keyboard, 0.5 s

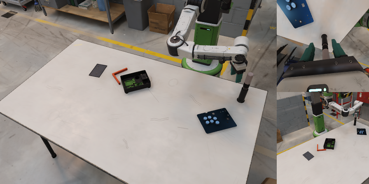R 490 906 930, 12 99 1, -10 0 99, 58. Base. Camera 1897, -7 73 68, 100 9 0

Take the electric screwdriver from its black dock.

> d72 r37 w7 j6
